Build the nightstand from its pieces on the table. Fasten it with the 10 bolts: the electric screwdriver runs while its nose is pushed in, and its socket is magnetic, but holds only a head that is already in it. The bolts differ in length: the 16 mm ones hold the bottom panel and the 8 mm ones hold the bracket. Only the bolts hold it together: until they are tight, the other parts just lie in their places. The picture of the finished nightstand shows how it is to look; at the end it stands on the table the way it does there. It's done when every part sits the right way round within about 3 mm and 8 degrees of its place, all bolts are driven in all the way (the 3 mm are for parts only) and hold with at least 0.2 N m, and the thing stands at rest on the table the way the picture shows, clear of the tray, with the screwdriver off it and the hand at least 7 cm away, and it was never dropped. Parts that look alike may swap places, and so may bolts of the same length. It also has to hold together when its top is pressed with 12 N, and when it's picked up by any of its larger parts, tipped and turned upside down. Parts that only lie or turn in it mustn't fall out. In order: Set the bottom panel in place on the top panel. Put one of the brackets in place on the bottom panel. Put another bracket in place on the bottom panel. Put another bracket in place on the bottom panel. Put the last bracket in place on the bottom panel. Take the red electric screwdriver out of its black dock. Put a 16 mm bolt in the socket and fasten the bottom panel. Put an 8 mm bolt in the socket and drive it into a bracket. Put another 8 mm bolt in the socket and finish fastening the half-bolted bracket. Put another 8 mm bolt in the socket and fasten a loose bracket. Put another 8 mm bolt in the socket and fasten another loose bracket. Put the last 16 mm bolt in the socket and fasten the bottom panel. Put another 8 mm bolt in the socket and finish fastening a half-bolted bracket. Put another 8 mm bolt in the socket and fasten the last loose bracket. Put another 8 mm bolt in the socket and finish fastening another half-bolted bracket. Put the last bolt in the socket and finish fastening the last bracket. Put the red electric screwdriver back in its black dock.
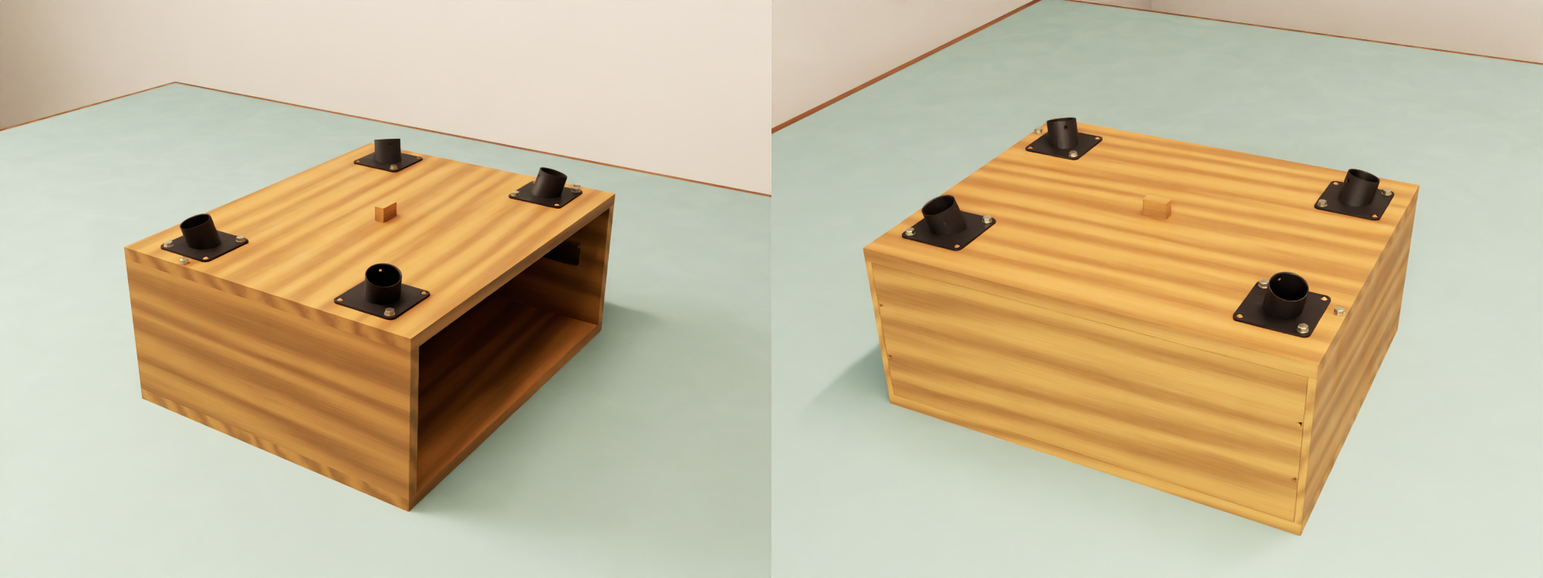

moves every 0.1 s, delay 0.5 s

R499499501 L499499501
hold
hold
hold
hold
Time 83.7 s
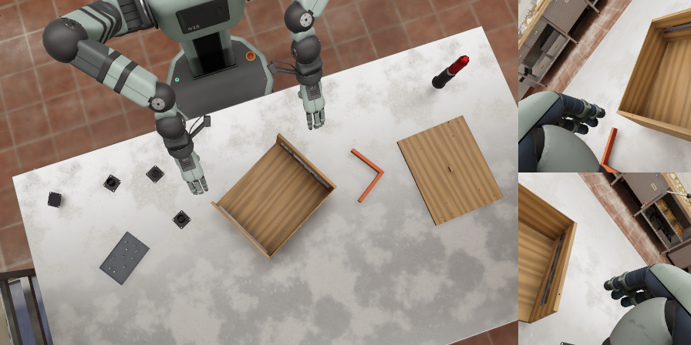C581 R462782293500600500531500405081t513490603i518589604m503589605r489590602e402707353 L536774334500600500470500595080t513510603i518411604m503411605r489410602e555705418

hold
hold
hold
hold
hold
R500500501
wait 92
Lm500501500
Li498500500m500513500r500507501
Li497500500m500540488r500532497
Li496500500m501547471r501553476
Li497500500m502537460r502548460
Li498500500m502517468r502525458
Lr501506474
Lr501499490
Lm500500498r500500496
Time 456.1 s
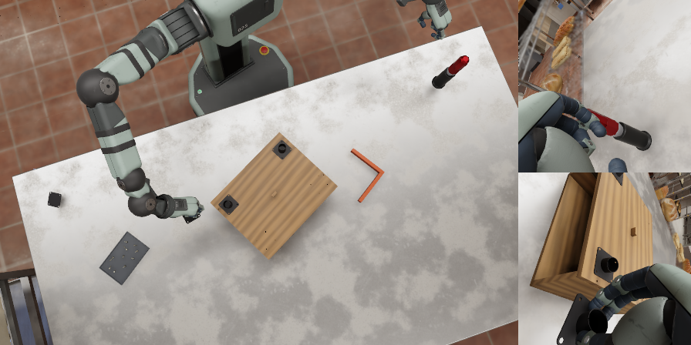C581 R454806268498597475598507519018t513524605i520554605m505554604r492536548e412728334 L630791398501600500434501575015t514481591i514441592m506464562r492466555e602753479

R549499511500519499500
R549499510500519500500e538492492
R549499511500518500500
R549499511500518500500
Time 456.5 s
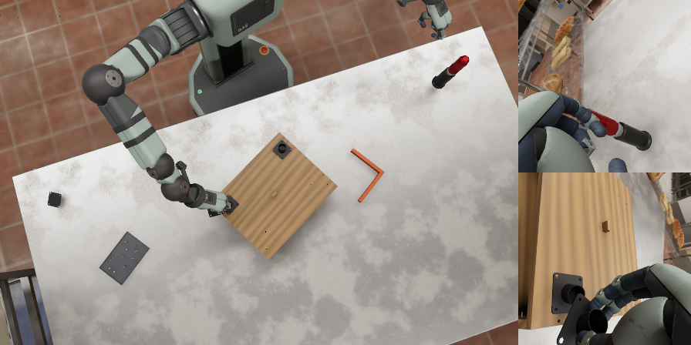C581 R474804272491597477599508492018t513524605i520554605m505554604r492536548e417722334 L630791398501600500434501575015t514481591i514441592m506464562r492466555e602753479

R548499511500519499500
R548499511500519499500
R548500511500519500500
R549500511500519500500
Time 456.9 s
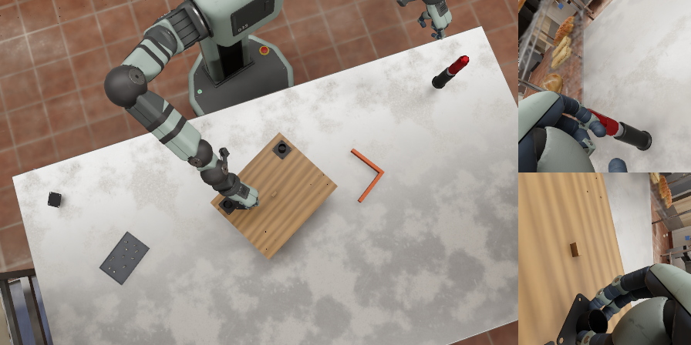C581 R495804276485597480593508465018t513524605i520554605m505554604r492536548e430718332 L630791398501600500434501575015t514481591i514441592m506464562r492466555e602753479

R548499510500518500500
R547499510500517500500
R545499511499516500500
R540499510499513500500
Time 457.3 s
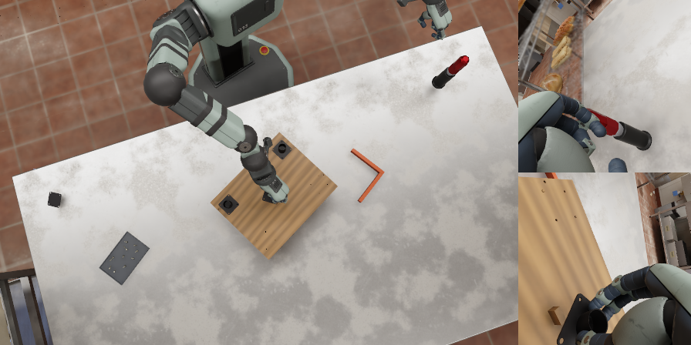C581 R514804280480597485582508443018t513524605i520554605m505554604r492536548e452716331 L631791398501600500434501575015t514481591i514441592m506464562r492466555e602753479

R531499508500509499500
R520499505500506499500
R511499503
R504499501499501500500
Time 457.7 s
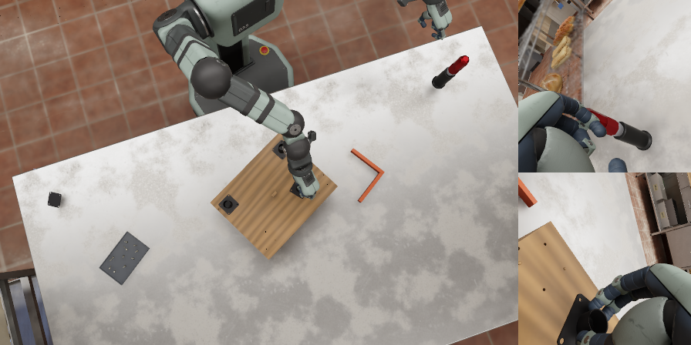C581 R537805285476597492562508422018t513524605i520554605m505554604r492536548e477719336 L631791398501600500434501575015t514481591i514441592m506464562r492466555e602753479

hold
hold
hold
hold
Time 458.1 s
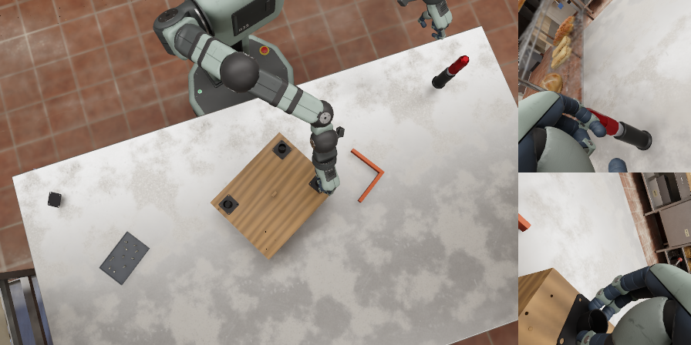C581 R550804288476597494551508414018t513524605i520554605m505554604r492536548e492726342 L631791399501600500434501575015t514481591i514441592m506464562r492466555e602753479

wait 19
Ri499498500
hold
Rt499507498
hold
hold
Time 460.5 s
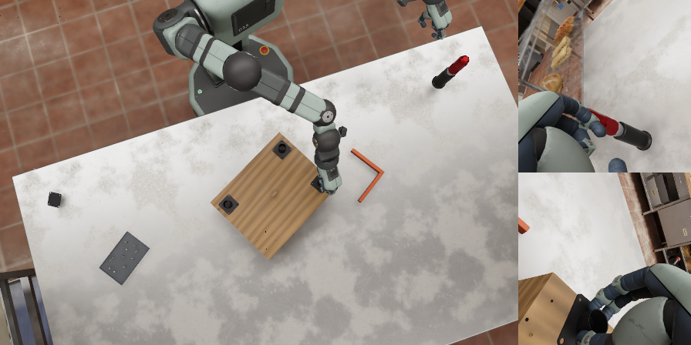C581 R551804288476597494551507414018t513524605i520554605m505554604r492536548e494727343 L631791398501600500434501575015t514481591i514441592m506464562r492466555e602753479

Rt500507498
hold
hold
hold
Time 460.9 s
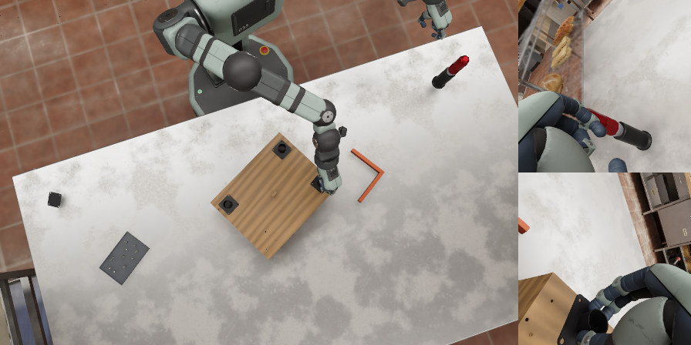C581 R551804288476597494551507414018t512524604i520554606m505554604r492536548e494727343 L631791398501600500434501575015t514481591i514441592m506464562r492466555e602753479

hold
hold
hold
Rt501507498m500495498
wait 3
Ri500497499
hold
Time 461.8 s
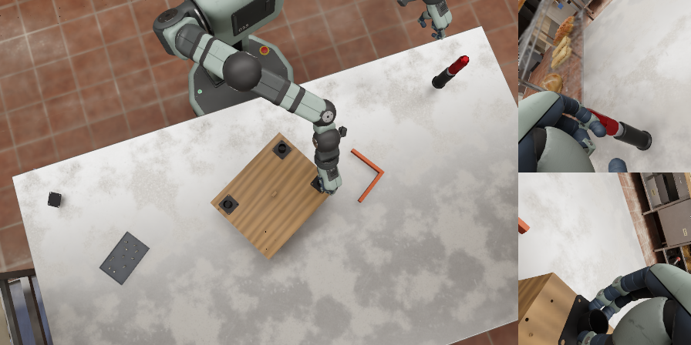C581 R551804288476597494551507414018t512524604i520554606m506554604r492536548e494727343 L631791398501600500434501575015t514481591i514441592m506464562r492466555e602753479

R498500501500501500500
R499504501
R499509501501502500500
R499514500501503500500
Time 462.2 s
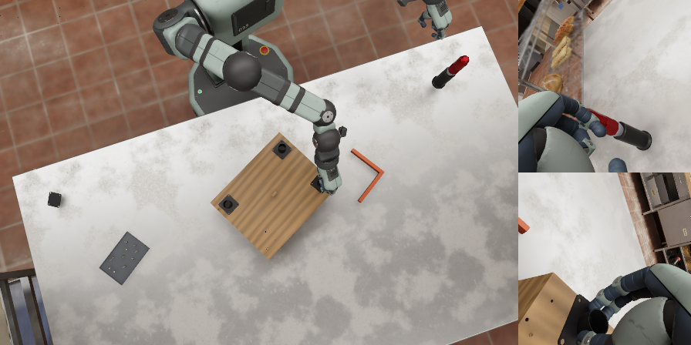C581 R551804288476597494551507414018t513524604i520554606m506554604r492536548e494727343 L631791398501600500434501575015t514481591i514441592m506464562r492466555e602753479

R499518500501503500500
R499516500500503500500
R498512501
R498507501
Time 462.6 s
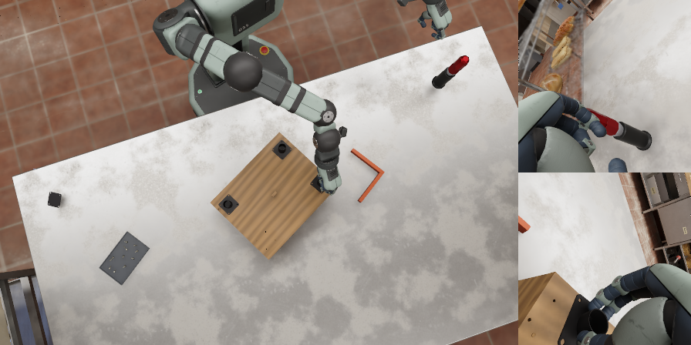C581 R551806288475597494550508414018t513524604i520554605m506554604r492536548e494727343 L631791399501600500434501575015t514481591i514441592m506464562r492466555e602753479

R498505500
R498503500
R499502500
R499501501
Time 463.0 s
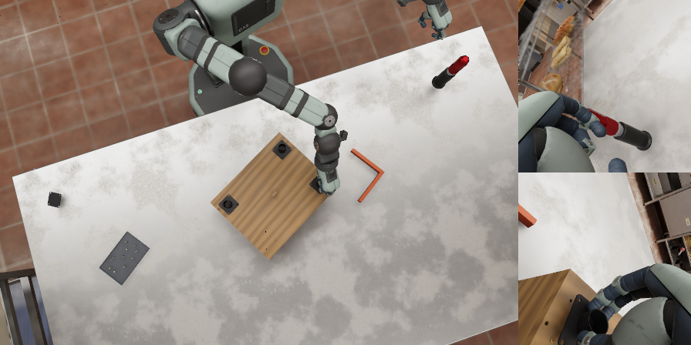C581 R551812288475597497546509412018t513524604i520554605m506554604r492536548e497732342 L631791398501600500434501575015t514481591i514441592m506464562r492466555e602753479

R499501501
Ri499497499m499498500
hold
hold
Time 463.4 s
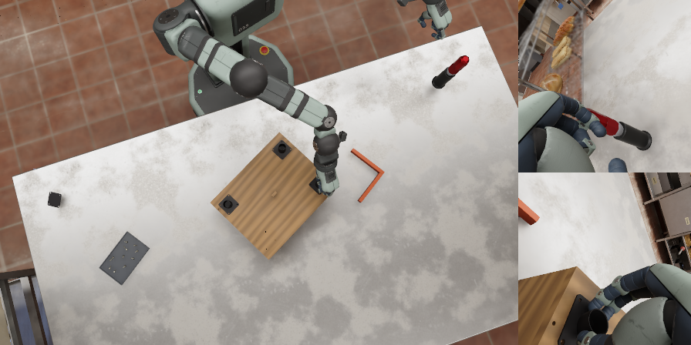C581 R551815288475597496546509412018t513524604i520554605m506554604r492536548e497733341 L631791398501600500434501575015t514481591i514441592m506464562r492466555e602753479

hold
hold
Rm500498499
hold
hold
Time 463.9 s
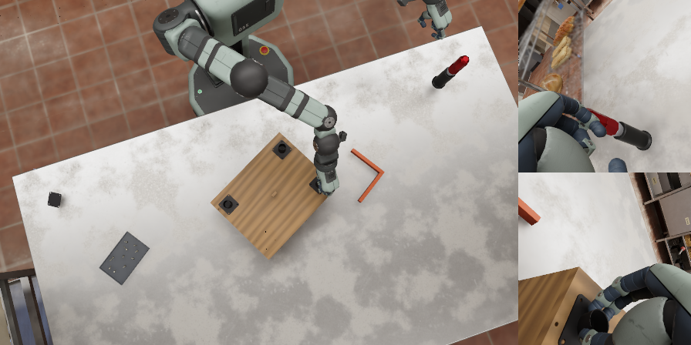C581 R551816288475597496546508412013t513526603i519552605m505553604r492536548e497734341 L631791399501600500434501575015t514481591i514441592m506464562r492466555e602753479

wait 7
Rm500497499
hold
hold
hold
Ri500499500
hold
hold
hold
Rt500505499
hold
hold
hold
Ri500498500m500496499
hold
hold
R498500500501500500500
Rt500506499
Rm500496498
hold
Ri500498499m500495498
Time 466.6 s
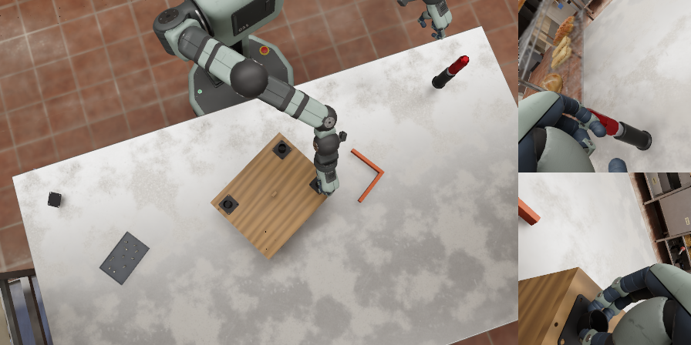C581 R551815288475597496546508412013t512526604i520551605m505553605r492536548e497734341 L631791399501600500434501575015t514481591i514441592m506464562r492466555e602753479

Rt500504499i500499500m500497499
R498499501t500501500i500499500m500499500
Rt500499500i500501500m500501500
Rt500499500i500502500m500501500r500500501
R499499500t500498500i500503500m500502500
R499499500t500498500i500504500m500503500
Rt500495500i500506500m500505500r500499501
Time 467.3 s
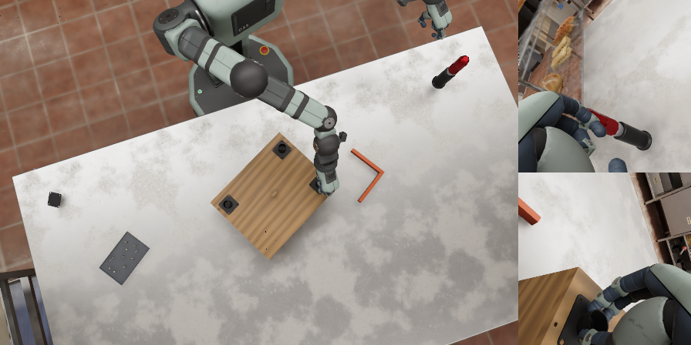C581 R551815288475597497546509412013t512526604i520551605m505553605r492536548e497734341 L631791399501600500434501575015t514481591i514441592m506464562r492466555e602753479

Ri500506500r500499503
Ri500506500r500498505
Rr500499505
Rt501497500i500505500m500502500
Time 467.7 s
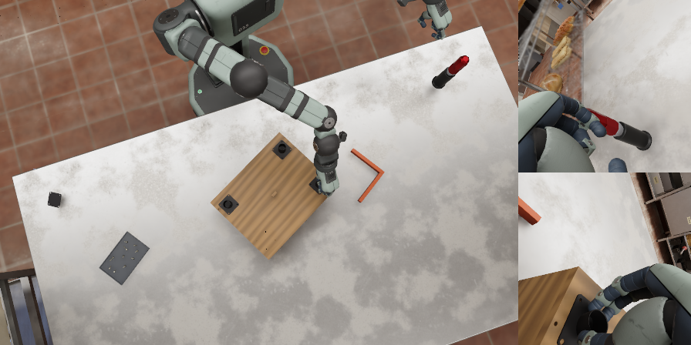C581 R551815288475597497546509412017t512524604i520553605m505554605r492536548e497734341 L631791398501600500434501575015t514481591i514441592m506464562r492466555e602753479

Rt501496500i500505500m500504500r500500502
Ri500503500
Rt500497500i500501500r500500501
hold
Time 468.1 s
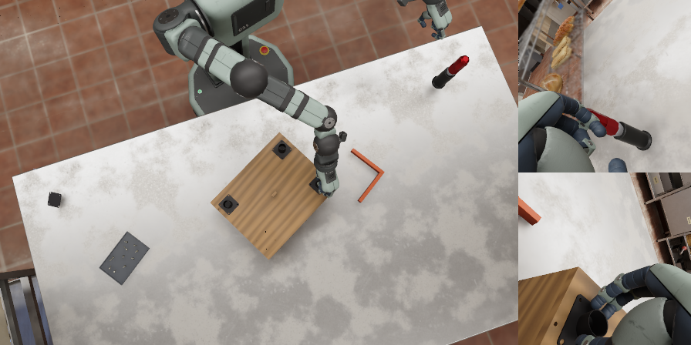C581 R551815288475597497546509412026t512520604i520559605m505559605r492534552e497734341 L631791399501600500434501575015t514481591i514441592m506464562r492466555e602753479

hold
R499497501
R500495501
R501489501
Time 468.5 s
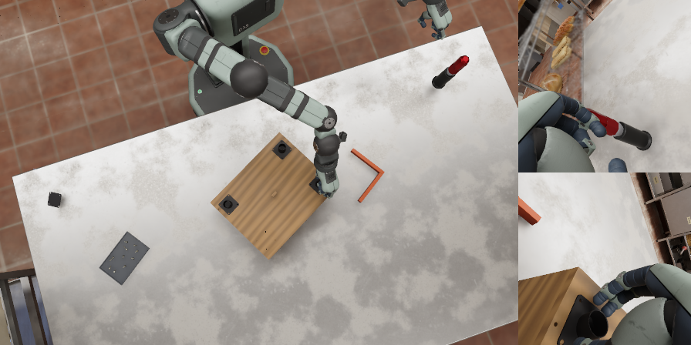C581 R551815288475597497546509412034t513516604i520564605m505563605r492534555e497734341 L631791398501600500434501575015t514481591i514441592m506464562r492466555e602753479

R502482501
R503479502
R503480501
R502485501
R500493501
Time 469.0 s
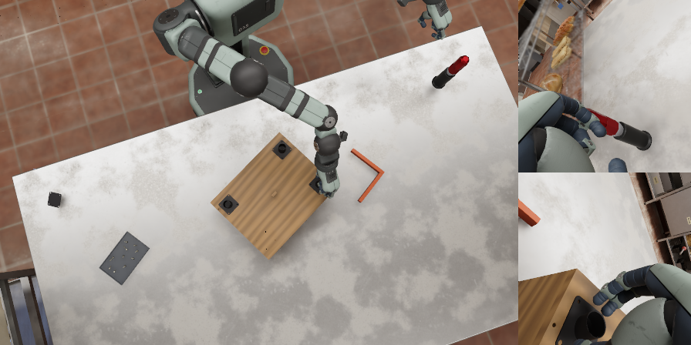C581 R552814288475597497546509412035t513515604i520564605m505563605r492534555e497733342 L631791398501600500434501575015t514481591i514441592m506464562r492466555e602753479

hold
hold
hold
hold
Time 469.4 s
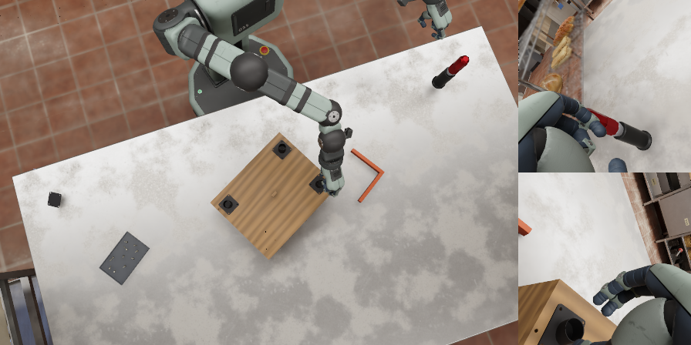C581 R554806289475597497546509412035t513515604i520564605m505563605r492534555e498730344 L631791399501600500434501575015t514481591i514441592m506464562r492466555e602753479

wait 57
R496499499498501499500m500501500
R491498496496502498500
R483498491493504497500t500498500i500501500m500502500e489495492
R473498485490506495500
R465498480486509494500t500497500i500502500m500503500
R459496476482511493500
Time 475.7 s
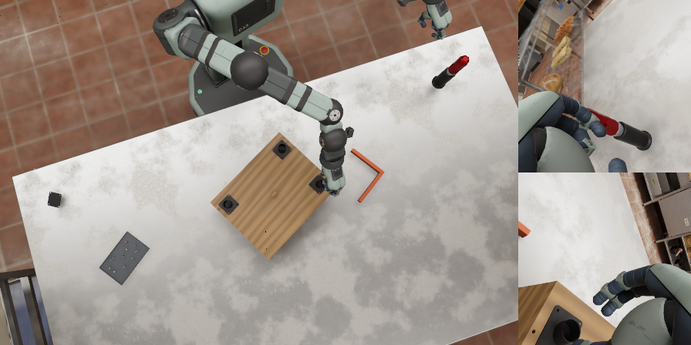C581 R554805289475597497546509412035t513515604i520564605m505563605r492534555e498730344 L631791398501600500434501575015t514481591i514441592m506464562r492466555e602753479

R457496475481512492500t500497500i500503500m500503500
R457497475481512492500
R456498474481512492500t500497500i500503500m500503500
R455498473480512492500i500503500
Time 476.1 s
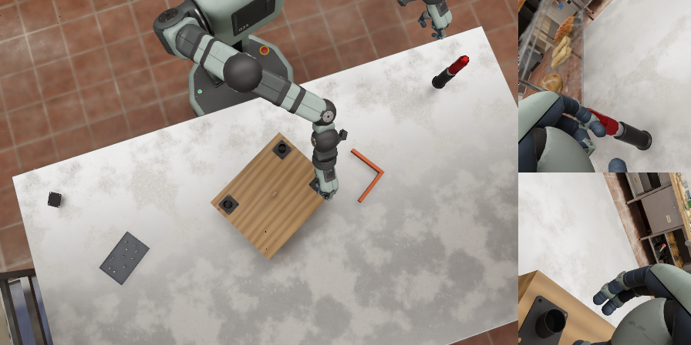C581 R548805285479597489541498409037t513514604i520564605m505565605r492534555e493727341 L631791399501600500434501575015t514481591i514441592m506464562r492466555e602753479

R456498473480512492500t500497500i500503500m500502500
R457497473481513492500t500497500i500503500m500502500
R460497475482512492500m500502500
R464498478483510493500t500498500i500502500m500502500e508522492
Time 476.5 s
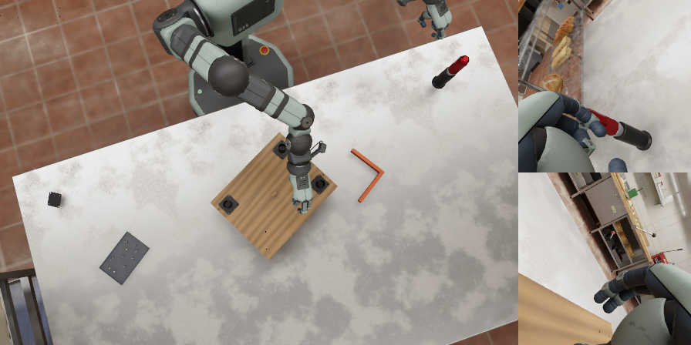C581 R530803273486593466523470408043t512512604i520567605m505568605r492534555e486723338 L631791399501600500434501575015t514481591i514441592m506464562r492466555e602753479

R471499483487508495500t500498500m500502500e512519497
R480498489491506497500
R489498494495503498500e507509501
hold
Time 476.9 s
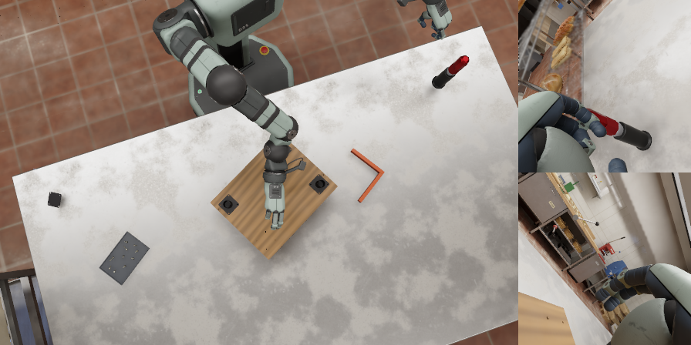C581 R512802261488581443502443418049t512509604i520570605m505570605r492534555e485728334 L631791398501600500434501575015t514481591i514441592m506464562r492466555e602753479

hold
hold
hold
hold
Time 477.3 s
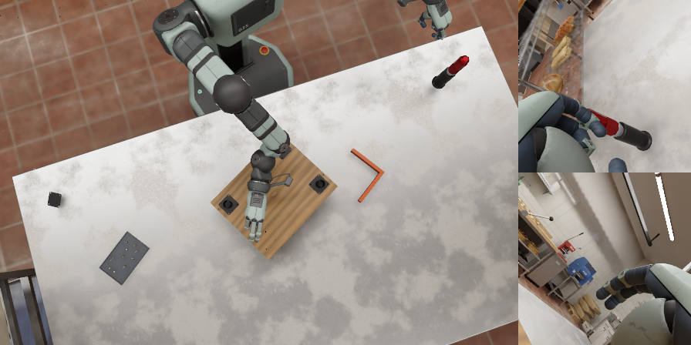C581 R500801253486570430488428431053t512507604i520572605m505572605r492534555e488734332 L631791398501600500434501575015t514481591i514441592m506464562r492466555e602753479

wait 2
B500499496
B500497486
B501494474
B501492463
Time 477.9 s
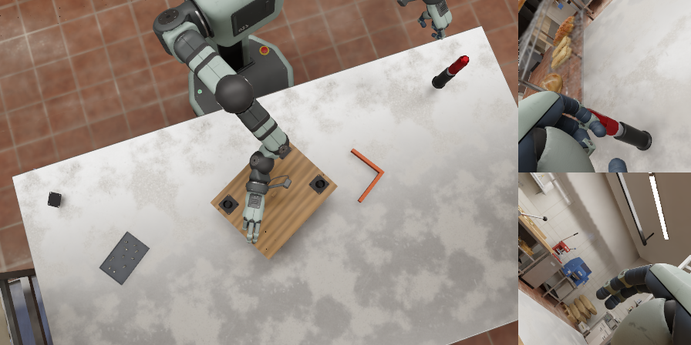C581 R499801252486569429487427433053t512506604i520572605m505572605r492534555e489735333 L631791398501600500434501575015t514481591i514441592m506464562r492466555e602753479

B501489453
B501487444
B501485436
R498499501499500500500 B501484430
B501483425
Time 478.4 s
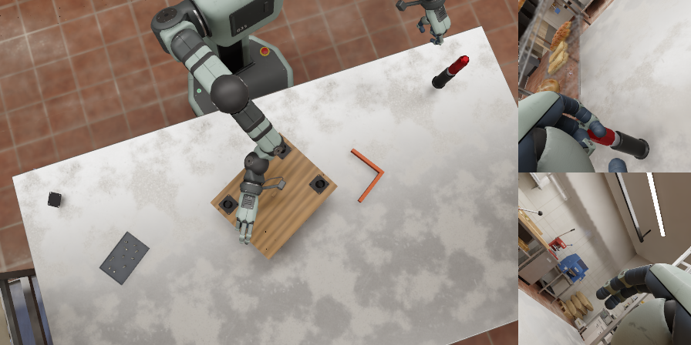C581 R492801251483569429484427433053t512506604i520572605m505572605r492534555e484735332 L629791392501600499437501578015t514481591i514441592m506464562r492466555e603753474

B501482422
B501481420
B501482420
B500483423
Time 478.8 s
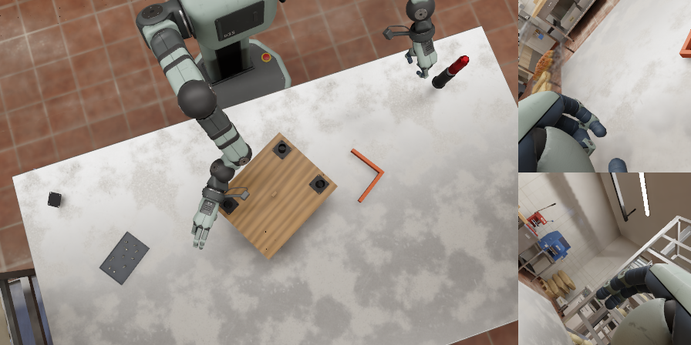C581 R458801248472569433474427437053t512506604i520572605m505572605r492534555e463735330 L616791366501600499451501587015t514481591i514441592m506464562r492466555e604753451

B500483427
B501484432
B501486439
B501488447
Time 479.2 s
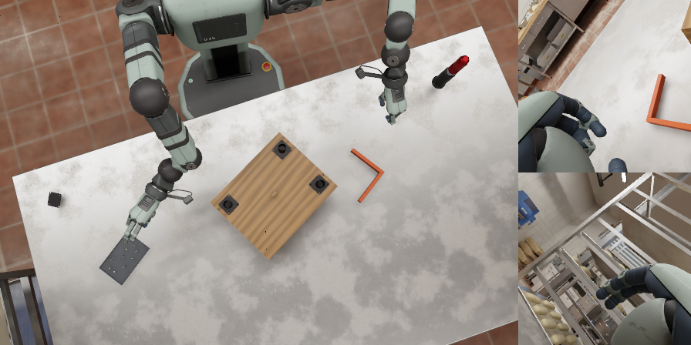C581 R410801255457568441460427445053t512506604i520572605m505572605r492534555e435735332 L591791333501600499472501596015t514481591i514441592m506464562r492466555e599753418

R500500501 B501490457
B501493469
B500496480
B500498491
